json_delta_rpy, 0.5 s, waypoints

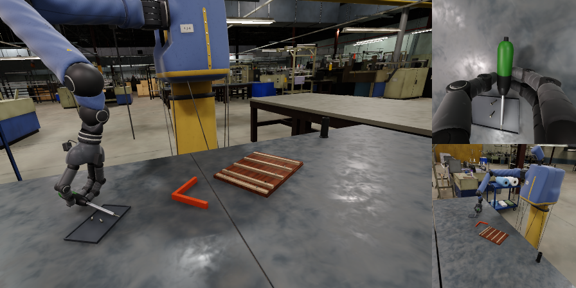R 690 -546 45, 9 -35 -93, -80 53 -27, 23, tips 0 -23 176, 15 22 177, -15 23 177. Base. Camera 1343 -292 374, -91 27 -31, 30 95 -6

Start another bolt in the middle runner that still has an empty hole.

{"arm": {"position": {"x": 1.2, "y": 1.4, "z": 0.1}, "rotation": {"roll": 0.0, "pitch": 0.1, "yaw": 0.1}, "grip": 0.06, "thumb": {"thumb_x": 0.0, "thumb_y": 23.5, "thumb_z": -9.4}, "index": {"index_x": 0.0, "index_y": -19.0, "index_z": -7.3}, "middle": {"middle_x": 0.0, "middle_y": -19.1, "middle_z": -7.4}}}
